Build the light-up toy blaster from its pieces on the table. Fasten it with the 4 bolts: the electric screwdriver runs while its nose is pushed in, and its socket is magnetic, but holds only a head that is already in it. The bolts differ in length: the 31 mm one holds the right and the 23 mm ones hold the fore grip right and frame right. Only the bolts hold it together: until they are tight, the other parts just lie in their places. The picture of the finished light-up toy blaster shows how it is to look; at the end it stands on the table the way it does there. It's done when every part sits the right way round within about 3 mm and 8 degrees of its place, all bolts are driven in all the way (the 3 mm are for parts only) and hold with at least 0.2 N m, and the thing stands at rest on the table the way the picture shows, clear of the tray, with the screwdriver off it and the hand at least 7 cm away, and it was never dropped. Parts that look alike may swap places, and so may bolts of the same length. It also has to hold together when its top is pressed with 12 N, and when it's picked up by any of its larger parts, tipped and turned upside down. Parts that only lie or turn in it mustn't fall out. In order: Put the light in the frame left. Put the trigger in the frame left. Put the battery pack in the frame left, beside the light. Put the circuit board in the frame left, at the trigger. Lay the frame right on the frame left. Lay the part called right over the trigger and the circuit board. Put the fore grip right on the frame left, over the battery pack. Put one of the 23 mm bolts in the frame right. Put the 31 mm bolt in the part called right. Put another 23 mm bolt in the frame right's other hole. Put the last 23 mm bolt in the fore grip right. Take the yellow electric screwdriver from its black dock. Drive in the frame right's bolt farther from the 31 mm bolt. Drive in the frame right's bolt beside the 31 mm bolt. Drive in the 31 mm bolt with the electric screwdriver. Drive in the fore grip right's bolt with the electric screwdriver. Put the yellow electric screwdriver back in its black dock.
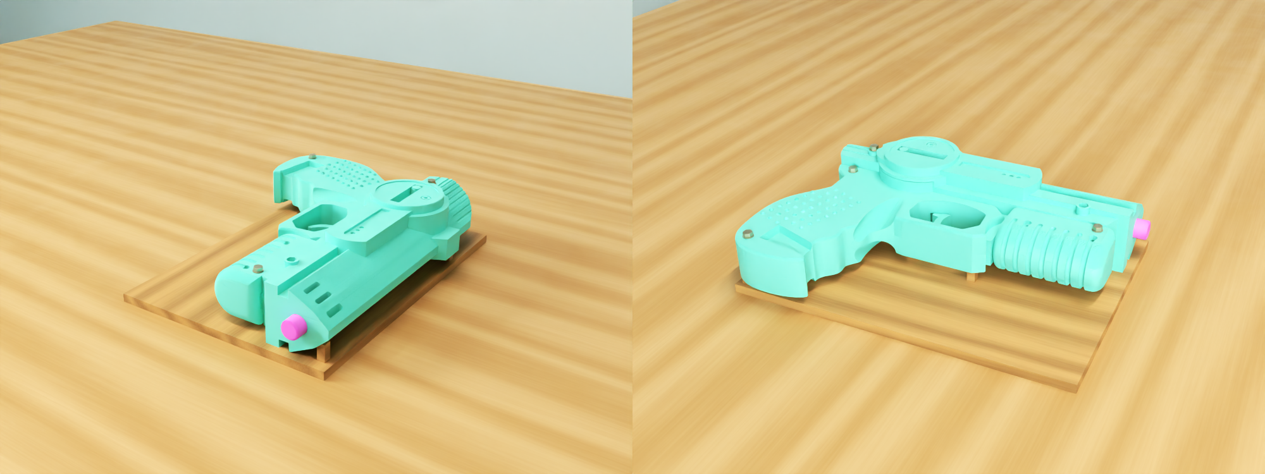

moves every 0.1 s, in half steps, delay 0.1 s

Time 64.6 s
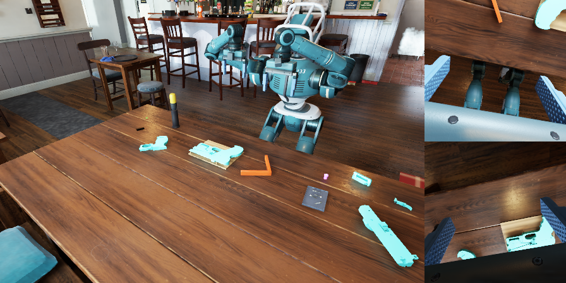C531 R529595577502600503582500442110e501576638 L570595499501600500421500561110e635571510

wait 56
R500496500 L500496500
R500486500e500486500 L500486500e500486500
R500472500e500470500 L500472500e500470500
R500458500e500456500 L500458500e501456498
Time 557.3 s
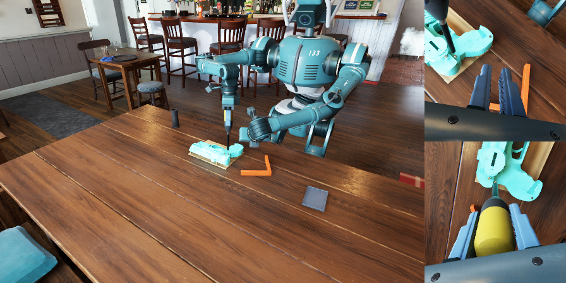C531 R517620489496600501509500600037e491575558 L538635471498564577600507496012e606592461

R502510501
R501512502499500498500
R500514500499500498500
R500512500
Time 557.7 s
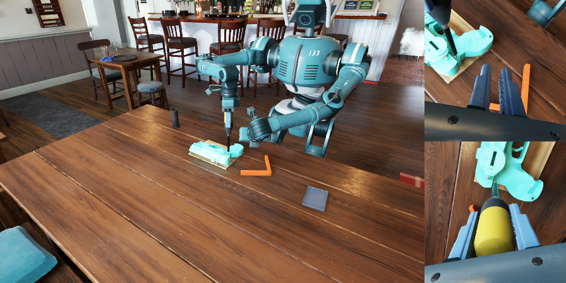C531 R517623489497600501509500600037e491576559 L538635471498564577600507496012e606592461

R500508500
R500504500
hold
hold
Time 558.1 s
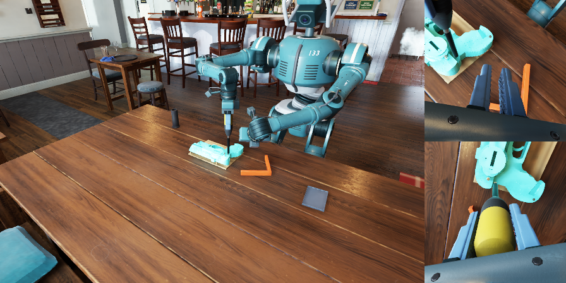C531 R517625489497600501509500600037e491577559 L538635471498564577600507496012e606592461

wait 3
R501502502
R501508502
R500512500
R500514500
R500514500
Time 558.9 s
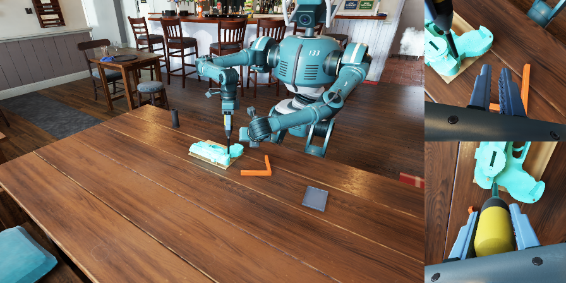C531 R517626489497600501509500600037e491578559 L538634471498564577600507496012e606592461

R500512500499500498500
R501512502
R503514503
hold
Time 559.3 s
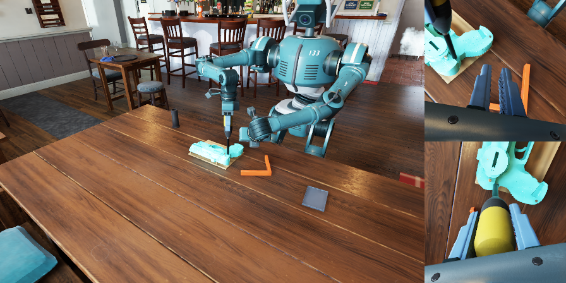C531 R516626489496600499509501600037e490578559 L538634471498564577600507496012e606592461

R505514503
hold
hold
R505516503
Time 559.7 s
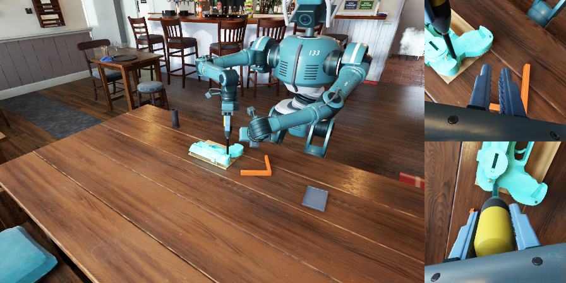C531 R516626489496600500509501600037e491578559 L538634471498564577600507496012e606592461

hold
hold
R506514498
hold
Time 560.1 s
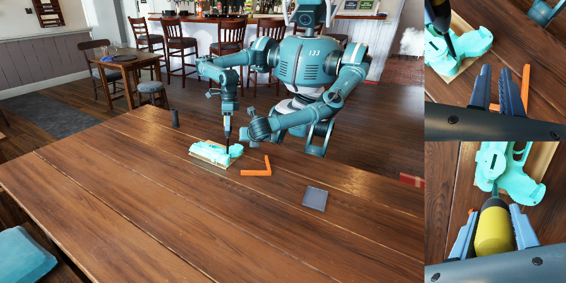C531 R516626489496600501509499600037e491578559 L538634471498564577600507496012e606592461

hold
hold
hold
Re503530503
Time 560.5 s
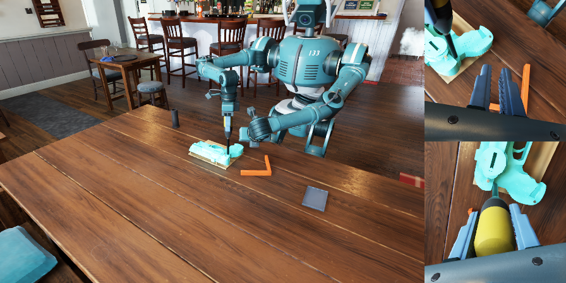C531 R517627489497600501509499600037e491578559 L538634471498564577600507496012e606592461

R502510499
R502514499
hold
hold
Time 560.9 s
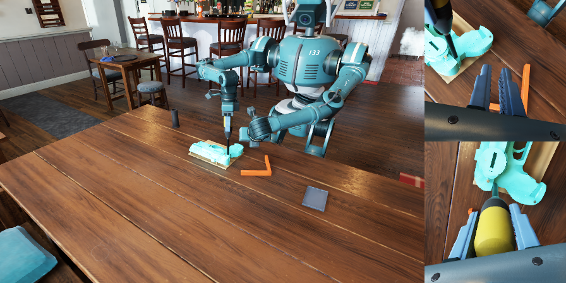C531 R516627489497600501509499600037e491582559 L538634471498564577600507496012e606592461

R504514499
hold
hold
R502514499
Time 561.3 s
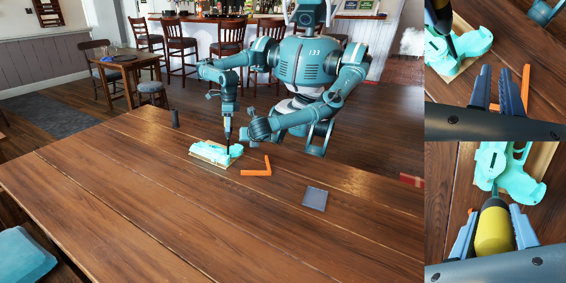C531 R517627489497600501509499600037e491582559 L538634471498564577600507496012e606592461

hold
hold
R504514499
hold
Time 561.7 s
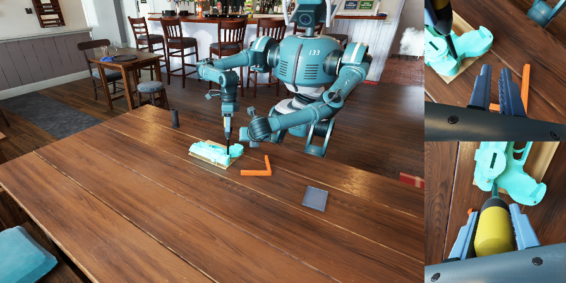C531 R516628489497600501509499600037e491582559 L538634471498564577600507496012e606592461

R504514499
R502514499
hold
R502516499
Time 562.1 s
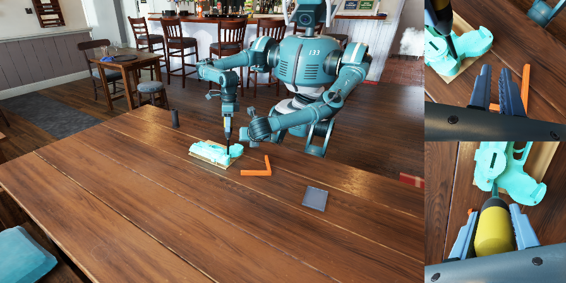C531 R517628489496600501509499600037e491582559 L538634471498564577600507496012e606592461

hold
R504514499
hold
hold
